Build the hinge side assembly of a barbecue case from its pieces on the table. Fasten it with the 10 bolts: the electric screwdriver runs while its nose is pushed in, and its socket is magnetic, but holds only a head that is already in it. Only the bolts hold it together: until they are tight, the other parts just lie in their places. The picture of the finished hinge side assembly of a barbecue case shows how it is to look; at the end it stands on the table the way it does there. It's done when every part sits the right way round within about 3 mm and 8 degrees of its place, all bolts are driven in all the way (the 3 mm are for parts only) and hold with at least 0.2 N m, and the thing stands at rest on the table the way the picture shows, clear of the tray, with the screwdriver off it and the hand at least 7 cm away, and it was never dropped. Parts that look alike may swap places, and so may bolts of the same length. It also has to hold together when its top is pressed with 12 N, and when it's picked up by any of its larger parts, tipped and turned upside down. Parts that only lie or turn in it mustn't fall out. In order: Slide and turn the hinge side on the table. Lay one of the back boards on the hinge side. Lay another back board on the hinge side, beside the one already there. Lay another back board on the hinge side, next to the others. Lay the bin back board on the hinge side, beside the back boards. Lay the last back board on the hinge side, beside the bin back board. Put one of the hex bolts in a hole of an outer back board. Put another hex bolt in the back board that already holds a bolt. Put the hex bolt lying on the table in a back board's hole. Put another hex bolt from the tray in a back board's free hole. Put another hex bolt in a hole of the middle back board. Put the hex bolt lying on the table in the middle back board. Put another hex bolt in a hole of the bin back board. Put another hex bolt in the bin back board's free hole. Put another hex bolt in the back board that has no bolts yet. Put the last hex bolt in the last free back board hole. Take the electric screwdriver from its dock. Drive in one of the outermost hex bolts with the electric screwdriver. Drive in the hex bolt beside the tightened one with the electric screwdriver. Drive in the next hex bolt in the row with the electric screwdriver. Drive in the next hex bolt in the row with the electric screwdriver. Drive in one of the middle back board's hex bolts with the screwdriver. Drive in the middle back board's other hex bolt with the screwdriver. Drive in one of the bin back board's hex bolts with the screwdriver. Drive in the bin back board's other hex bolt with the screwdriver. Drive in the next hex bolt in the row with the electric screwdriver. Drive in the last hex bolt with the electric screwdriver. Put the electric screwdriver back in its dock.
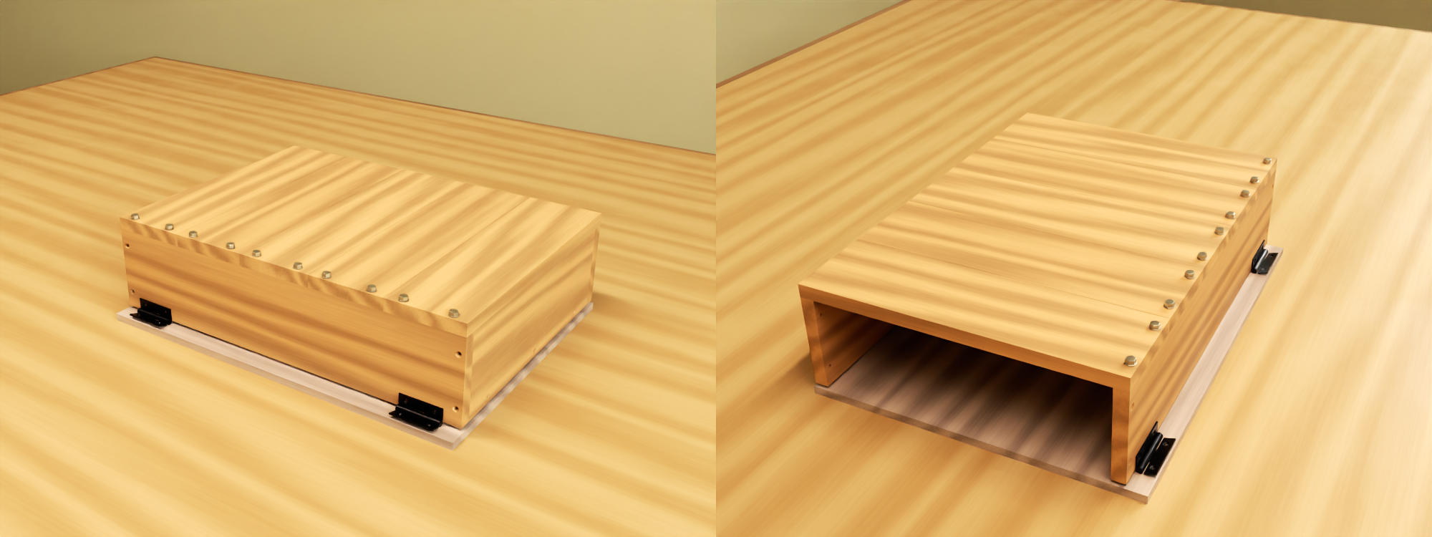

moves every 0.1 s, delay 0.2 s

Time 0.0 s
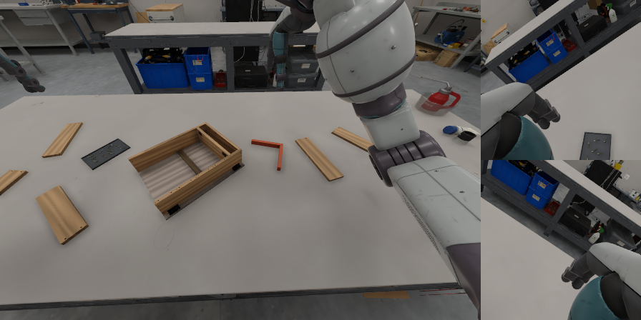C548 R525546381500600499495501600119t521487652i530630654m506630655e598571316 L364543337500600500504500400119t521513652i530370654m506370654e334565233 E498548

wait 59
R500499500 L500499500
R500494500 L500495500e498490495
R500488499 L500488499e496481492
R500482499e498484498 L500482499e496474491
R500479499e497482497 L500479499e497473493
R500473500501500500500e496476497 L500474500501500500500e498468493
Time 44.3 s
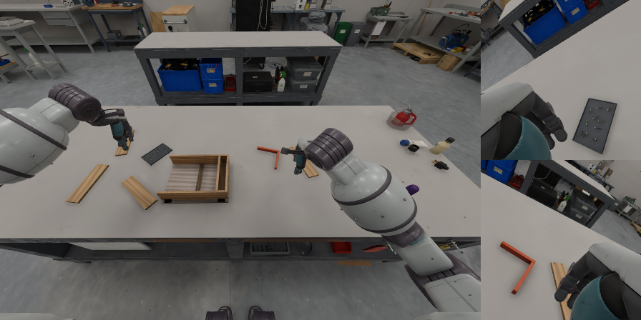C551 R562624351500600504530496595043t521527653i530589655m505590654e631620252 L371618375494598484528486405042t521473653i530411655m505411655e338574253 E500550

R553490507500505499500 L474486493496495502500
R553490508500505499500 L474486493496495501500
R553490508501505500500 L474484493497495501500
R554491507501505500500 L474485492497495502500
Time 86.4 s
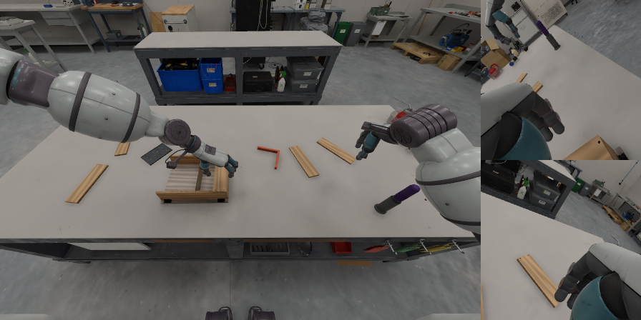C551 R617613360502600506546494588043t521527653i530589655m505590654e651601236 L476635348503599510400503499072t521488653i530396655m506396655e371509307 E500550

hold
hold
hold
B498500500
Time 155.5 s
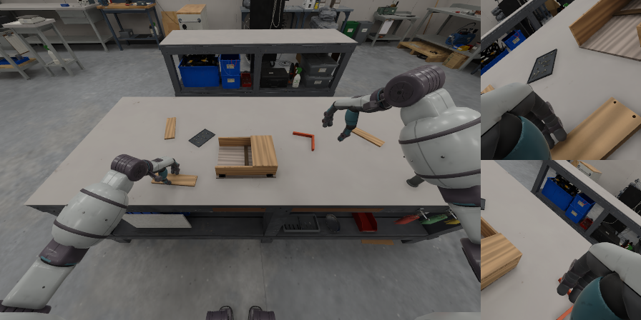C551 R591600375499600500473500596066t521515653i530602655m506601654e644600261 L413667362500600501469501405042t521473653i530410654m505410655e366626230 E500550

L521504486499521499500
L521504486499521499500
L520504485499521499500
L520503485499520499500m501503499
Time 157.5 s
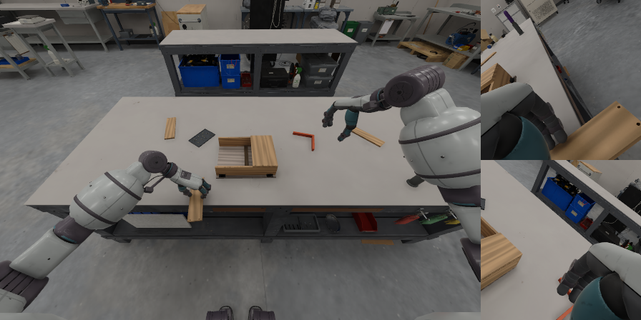C550 R591600375499600500473500596066t521515653i529602655m506601654e644600261 L447667338501600500400501500042t518475653i530413654m506412654e362617248 E500550

hold
hold
Le505505497
hold
hold
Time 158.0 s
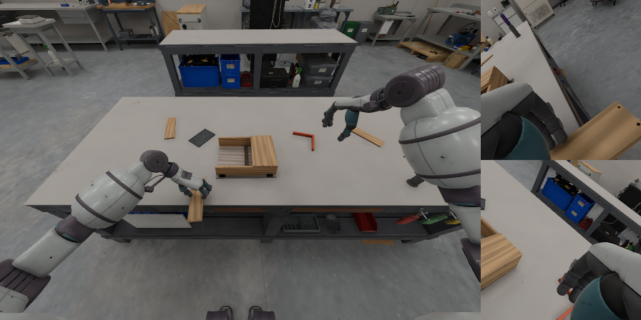C550 R591600375499600500473500596066t521515653i529602655m506601654e644600261 L447667338501600500400501501042t518475653i530413654m506412654e362618248 E500550

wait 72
L501503499t504490498
L500500500t504493499i500501500m500500499
L500496501t503497500i500498501m500498500
L500494501t503504501i500492501m500494501
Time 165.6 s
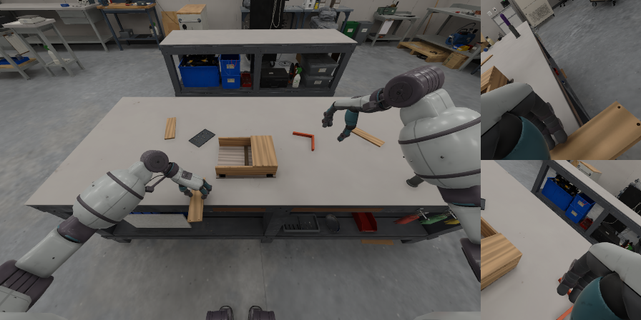C550 R591600375499600500473500596066t521515653i530602655m506601654e644600261 L447667338501600500400501501042t518475653i530413654m506412654e363618248 E500550

L500494500t501503501i500495501m500497501
L500495499t500506500i500494500m500495500
L500496500t500507500i500494500m500494500
Lt500510500i500491500m500491500
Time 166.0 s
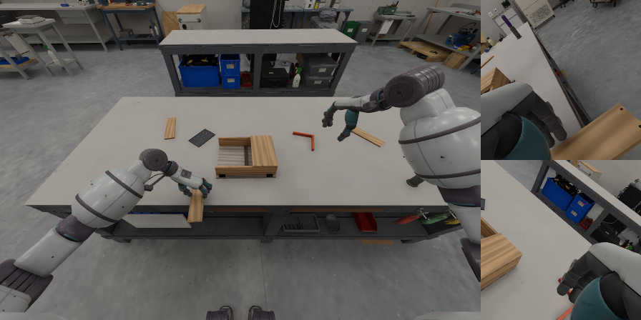C551 R591600375499600500473500596066t521515653i530602655m506601654e644600261 L447665338501600500400501501049t521476654i530407655m506407655e362618248 E500550

Li500492500m500492500
Lt500505500
hold
hold
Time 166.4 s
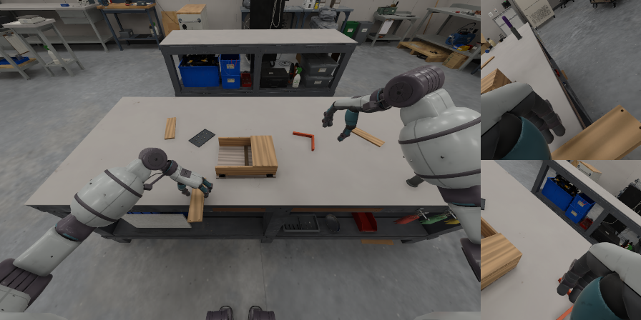C551 R591600375499600500473500596066t521515653i529602655m506601654e644600261 L447664338501600500400501501067t521486654i530398655m506398655e362617248 E500550

L500500499
L500500491500499500500t500504500i500496500m500497500
L500501482500498500500t500501500i500499500m500499500
L500502473500496500500t500504500i500497500m500497500
L500501469500496500500t500501500i500499500
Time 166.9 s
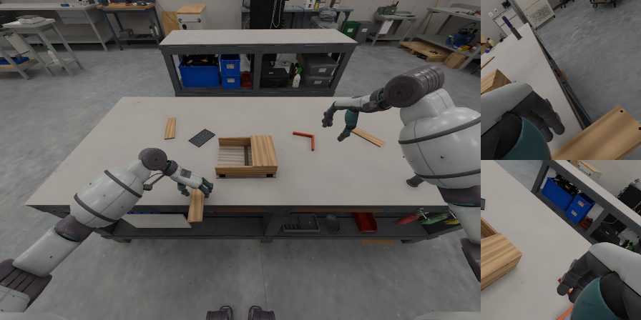C551 R591600375499600500473500596066t521515653i530602655m506601654e644600261 L447664336501600500400501500073t521488654i530395655m506396655e361617245 E500550

L500501470500496500500t500505500i500495500m500495500
L501501474500496500500t500507500i500494500m500494500
L501502483
Lm500497500
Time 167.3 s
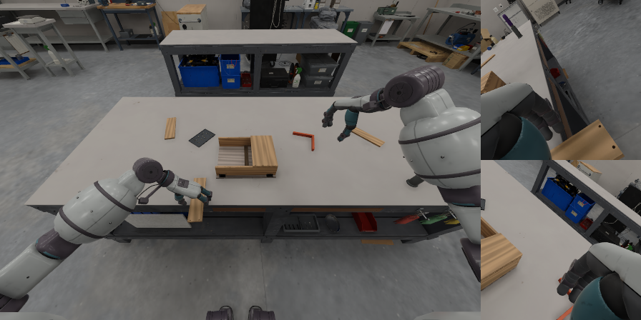C550 R591600375499600500473500596066t521515653i529602655m506601654e644600261 L448665325501600500400501494079t521491654i530392655m506392655e356614235 E500550

hold
L500500501
hold
hold
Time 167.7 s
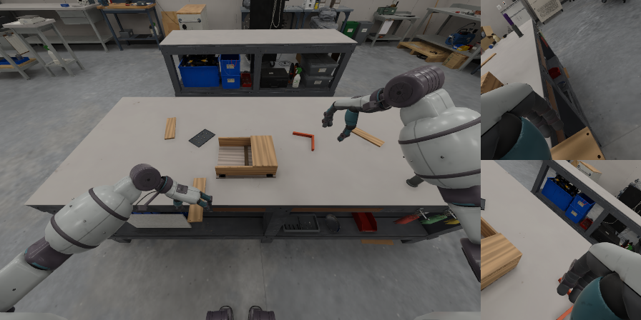C551 R591600375499600500473500596066t521515653i530602655m506601654e644600261 L448665321501600500400501493088t521497654i530388655m506388655e355614234 E500550

hold
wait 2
L501503500500501500500
L501507500
L501510500500501500500
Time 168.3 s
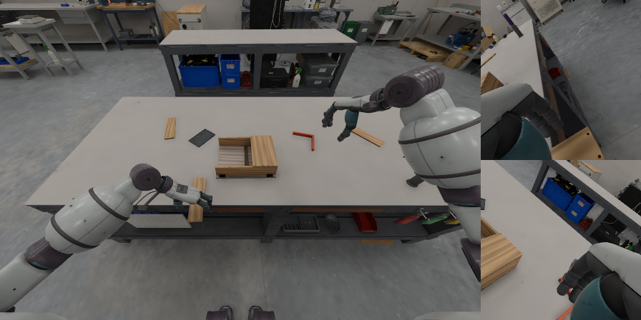C551 R591600375499600500473500596066t521515653i530602655m506601654e644600261 L448665321501600500400501493088t521497654i530388655m506388655e355614234 E500550

L501510500500501500500
L501509500
L501507500
L500505500
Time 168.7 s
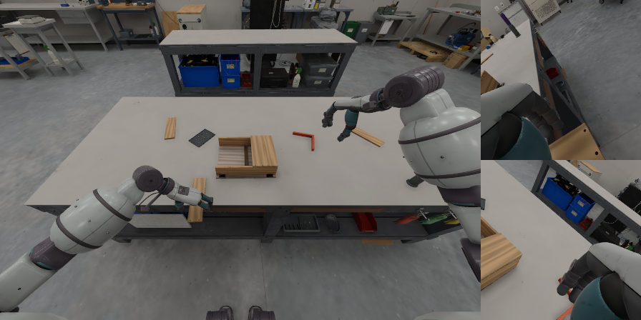C551 R591600375499600500473500596066t521515653i530602655m506601654e644600261 L448669321501600500400501495088t521497654i530388655m506388655e356615234 E500550

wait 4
Lt500501500i500499500
Lt500498500i500503500m500504500
Lt500497500i500504500m500505500
Lm500505500
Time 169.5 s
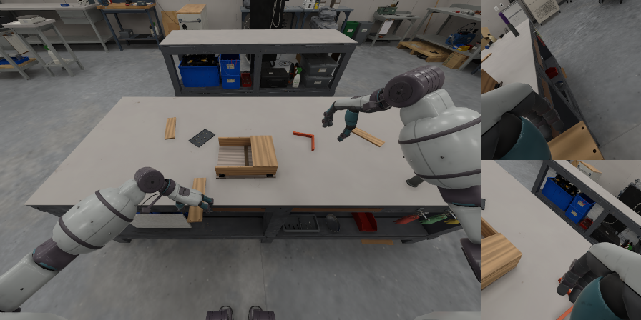C551 R591600375499600500473500596066t521515653i530602655m506601654e644600261 L448671321501600500400501495089t521497654i530388655m506388655e357616233 E500550

Lt500497500i500504500m500505500
Lt500497500i500504500m500505500
Lt500497500i500504500m500505500
Lt500497500i500504500m500505500
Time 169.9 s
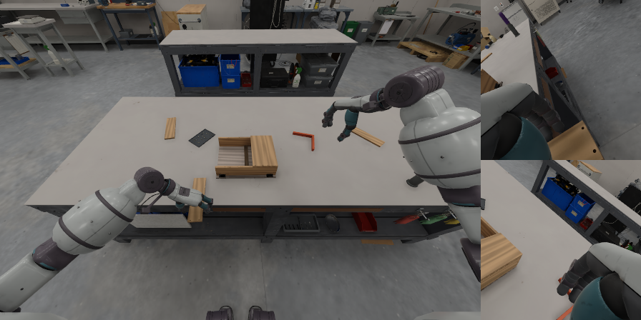C551 R591600375499600500473500596066t521515653i530602655m506601654e644600261 L448671321501600500400501495079t521494654i530393655m506394655e357616233 E500550

Lt500497500i500504500m500505500
Lt500497500i500504500m500505500
Lt500496500i500505500m500505500
Lt500496500i500505500m500505500
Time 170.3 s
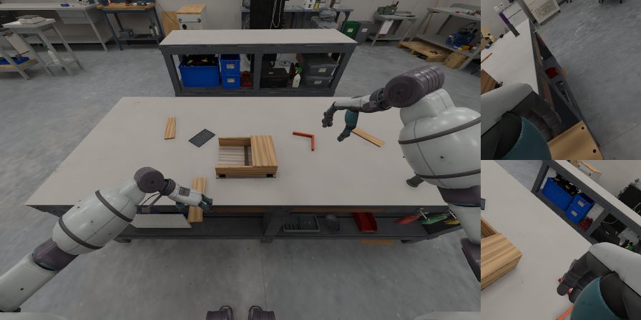C551 R591600375499600500473500596066t521515653i529602655m506601654e644600261 L448671321501600500400501495071t521490654i530398655m506401655e357616233 E500550

Lt500496500i500505500m500501500
Lt500496500i500505500m500499500
Lt500496500i500506500
Lt500501500i500506500
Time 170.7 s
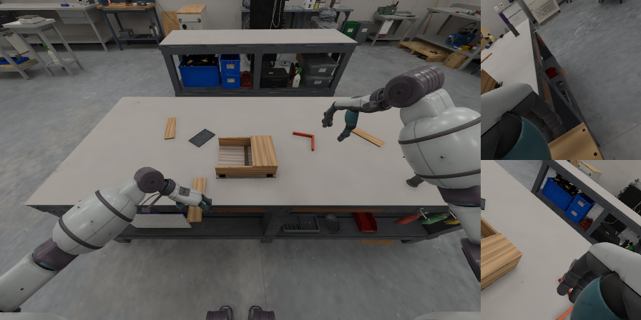C551 R591600375499600500473500596066t521515653i530602655m506601654e644600261 L448671321501600500400501495062t521486654i530404655m506404655e357616233 E500550

Lt500496499i500503499m500502499
Lt501489499i500506499m500505499
Lt502481498i500508498m500506499
Li500510498m500505499
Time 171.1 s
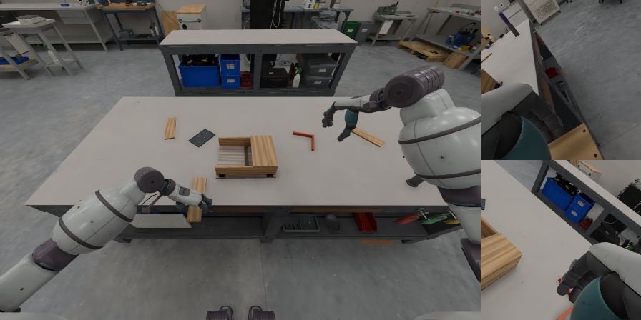C551 R591600375499600500473500596066t521515653i530602655m506601654e644600261 L448671321501600500400501495060t521486653i530407655m506404654e357616233 E500550

Lt501482498i499512498m500506499
Lm500507499
hold
Li500512498
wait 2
L500498500
L500494500
L501488501
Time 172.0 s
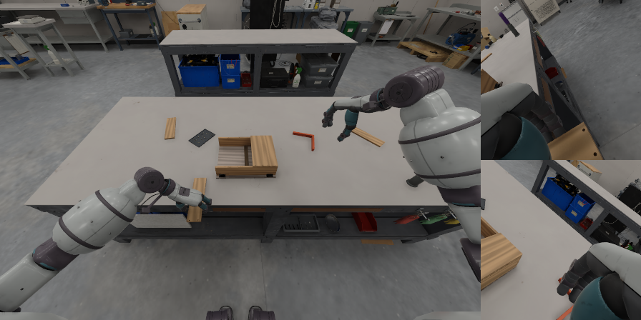C551 R591600375499600500473500596066t521515653i530602655m506601654e644600261 L448670321501600500400501495057t521484653i530407654m506406654e357616233 E500550

L503478503
L506468506500500499500
L509459511
L513454514500501498500
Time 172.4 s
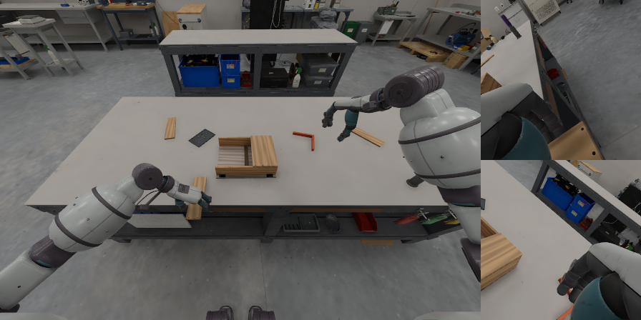C551 R591600375499600500473500596066t521515653i530602655m506601654e644600261 L449662323501600500400501495057t521484653i530407654m506406655e356614236 E500550

L516450517500501498500
L518450519500500498500
L520451522500500498500e516503537
L522454524500501497500
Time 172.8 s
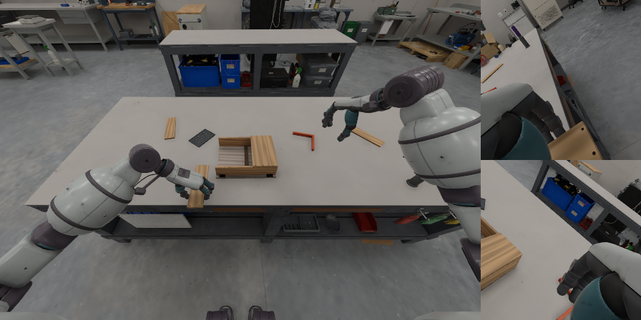C551 R591600375499600500473500596066t521515653i530602655m506601654e644600261 L455643329503600500400503495057t521484653i530407654m506406655e358613248 E500550

L524456527499501497500
L526459529500501497500
L528463531500501496500
L530469533500500496500
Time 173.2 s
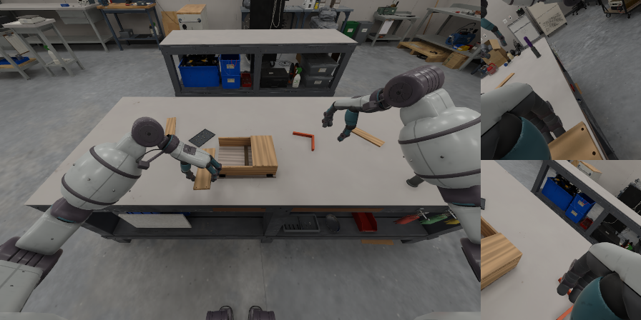C551 R591600375499600500473500596066t521515653i530602655m506601654e644600261 L465624340507600499400507497057t521484653i530407654m506406655e367613265 E500550

L532477537501500496500
L534487538501501496500
L535498539501501496500
L535508538501501496500
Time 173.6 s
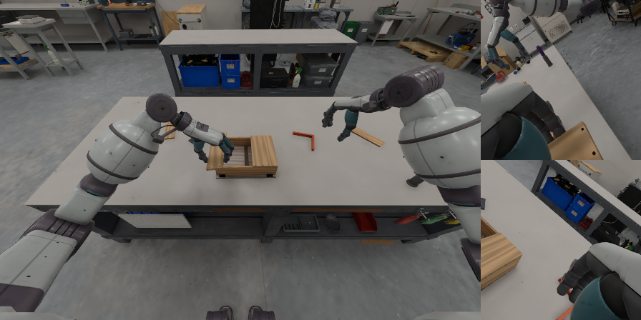C551 R591600375499600500473500596066t521515653i530602655m506601654e644600261 L478615354513599499401513498057t521484653i530407654m506406655e380613282 E500550

L532520537501501496500
L529530534501500496500
L526538531501500496500
L524542527502500497500
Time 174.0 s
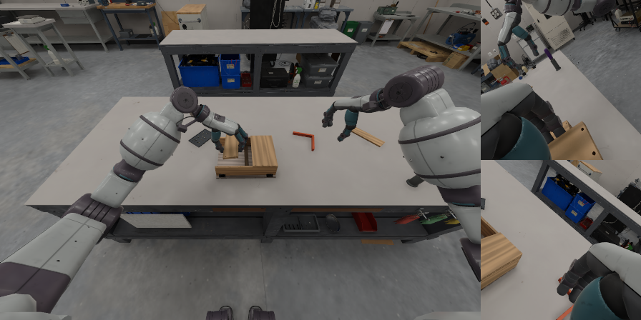C551 R591600375499600500473500596066t521515653i530602655m506601654e644600261 L492621369518598498402518499057t521484653i530407654m506406655e394615292 E500550

L521544524502500497500
L517540519
L511531513501500498500
L506520508
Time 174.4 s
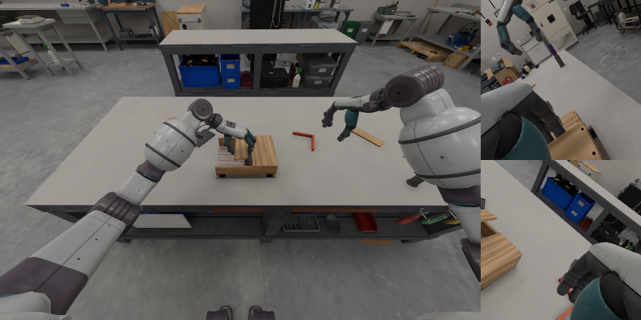C551 R591600375499600500473500596066t521515653i530602655m506601654e644600261 L501637380522598499402522500057t521484653i530407654m506406655e405619294 E500550

L502510503
hold
hold
Lm500507498
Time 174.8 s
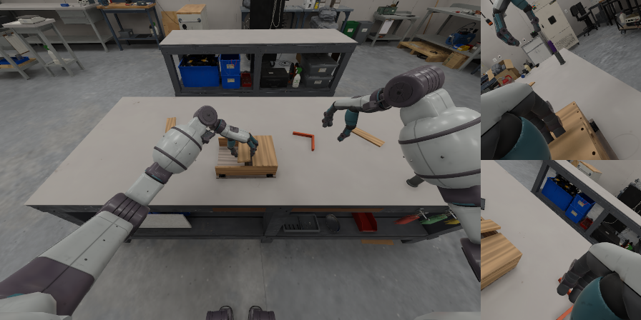C551 R591600375499600500473500596066t521515653i530602655m506601654e644600261 L503643382523597499403523500057t521484653i530407654m506406655e407620294 E500550

hold
hold
L500500500
hold
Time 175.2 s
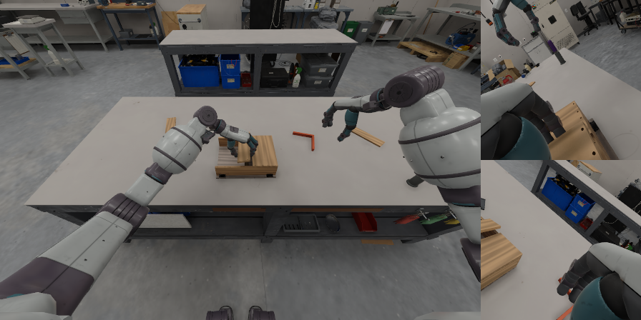C551 R591600375499600500473500596066t521515653i529602655m506601654e644600261 L502643382523597499403523500057t521484653i530407654m506406654e407620294 E500550

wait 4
L501501500501500500500
L502504500502499499500
L503508500503498498500
L504511499504497497500
L505512499504497496500
L503510499503498498500
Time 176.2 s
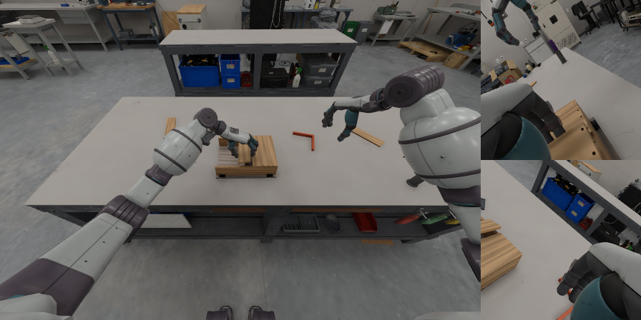C551 R591600375499600500473500596066t521515653i530602655m506601654e644600261 L503645382525597503403525499057t521484653i530407654m506406654e407623291 E500550

L501506499
L500503500
hold
hold
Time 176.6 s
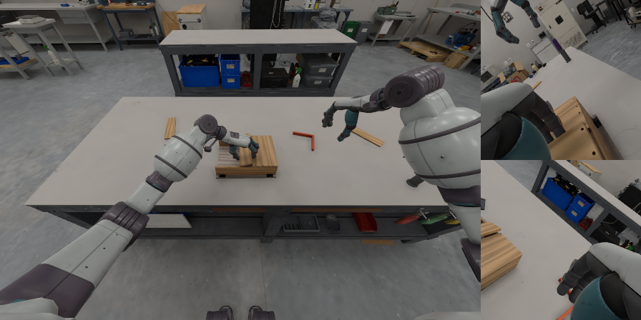C551 R591600375499600500473500596066t521515653i530602655m506601654e644600261 L505649382527596506404527497057t521484653i530407654m506406654e407625289 E500550

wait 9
L500501499
hold
L500502500
L500502500
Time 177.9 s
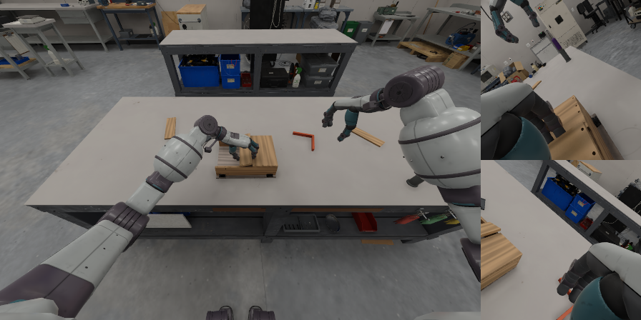C551 R591600375499600500473500596066t521515653i530602655m506601654e644600261 L505649382527596506404527497057t521484653i530407654m506406654e407625288 E500550

L500503500
L500503500
L500500500
hold
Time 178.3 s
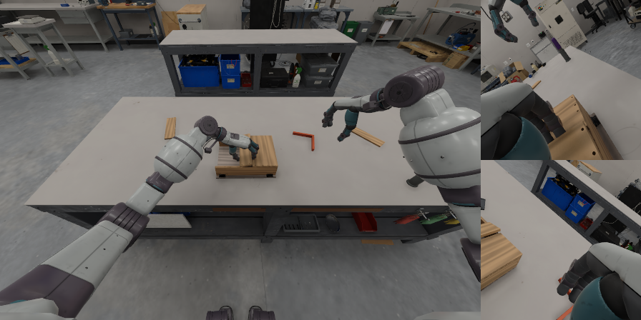C550 R591600375499600500473500596066t521515653i530602655m506601654e644600261 L505650382527596507404527497057t521484653i530407654m506406654e407625289 E500550

hold
hold
hold
hold
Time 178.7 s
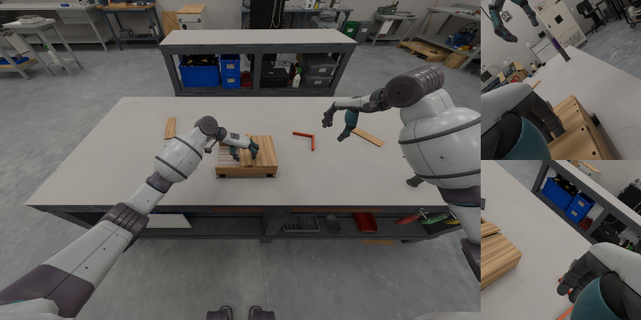C551 R591600375499600500473500596066t521515653i530602655m506601654e644600261 L505650382527596506404527497057t521484653i530407654m506406654e407625289 E500550

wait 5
Lm501507497
hold
L500498500
L500497500m500507498
L499497500
L498499499
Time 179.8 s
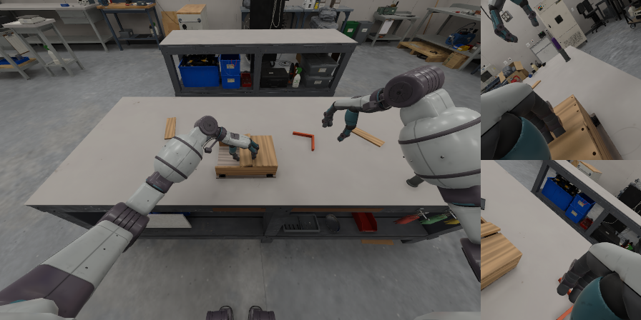C551 R591600375499600500473500596066t521515653i530602655m506601654e644600261 L505649382527596506404527497057t521484653i530407654m506406654e407625289 E500550

hold
hold
hold
hold
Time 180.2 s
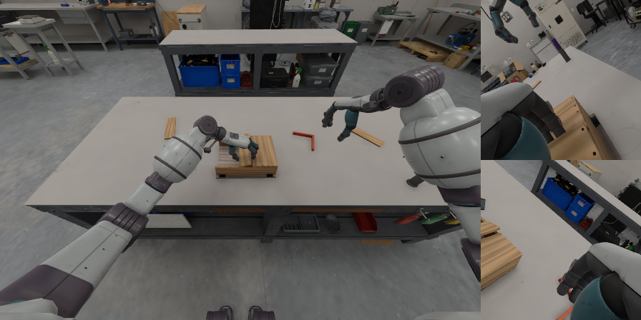C551 R591600375499600500473500596066t521515653i530602655m506601654e644600261 L504649381527596506404527497057t521484653i530407654m506406654e407625288 E500550

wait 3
L501500500
hold
L501502499
L500502500
L499503500
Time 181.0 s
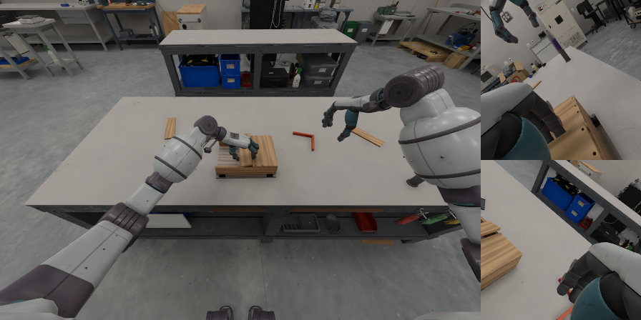C551 R591600375499600500473500596066t521515653i530602655m506601654e644600261 L504649381527596506404527497057t521484653i530407654m506406654e407625288 E500550

L499502500
L500503500
L500500500
hold
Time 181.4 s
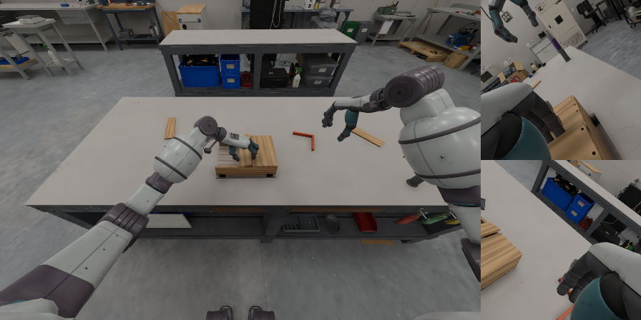C550 R591600375499600500473500596066t521515653i529602655m506601654e644600261 L504650382527596507404527497057t521484653i530407654m506406654e407625288 E500550

hold
hold
hold
hold
hold
